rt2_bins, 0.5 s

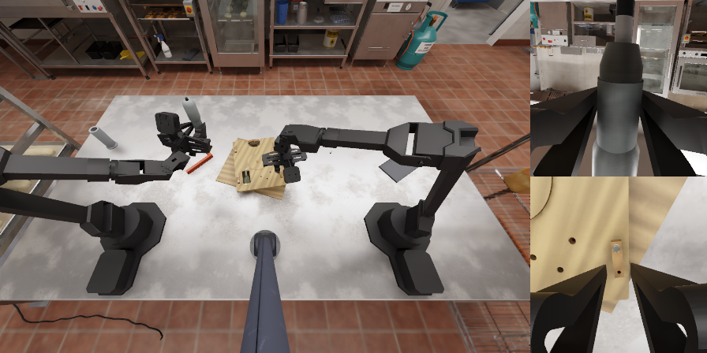R 267 -65 828, 0 0 -100, 18 -98 0, 19. L 342 215 1000, 97 -20 -13, 21 98 0, 29. Head 0 60. Camera -93 0 1412, 50 0 -87, 0 -100 0

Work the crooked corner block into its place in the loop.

0 128 129 130 129 128 128 181 128 128 128 128 128 128 182 128 128
